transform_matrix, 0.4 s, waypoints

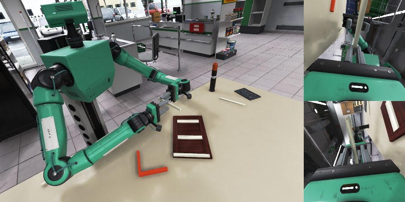R 559 18 164, 42 91 0, 0 0 -100, 38. L 516 69 165, -42 -91 0, 0 0 100, 12. Base. Camera 807 -609 643, -39 74 -55, 91 41 -11
right matrix: 0.907 -0.004 0.422 0.559 -0.422 -0.002 0.907 0.018 -0.003 -1.000 -0.003 0.164; gripper: 0.038
left matrix: 0.908 0.002 -0.419 0.516 -0.419 0.001 -0.908 0.069 -0.001 1.000 0.002 0.165; gripper: 0.012
base: 0.000 0.000 0.000

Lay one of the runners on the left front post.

right matrix: 0.907 -0.002 0.421 0.563 -0.421 0.001 0.907 0.024 -0.002 -1.000 0.000 0.164
left matrix: 0.908 0.001 -0.419 0.516 -0.419 -0.001 -0.908 0.069 -0.001 1.000 0.000 0.165; gripper: 0.000
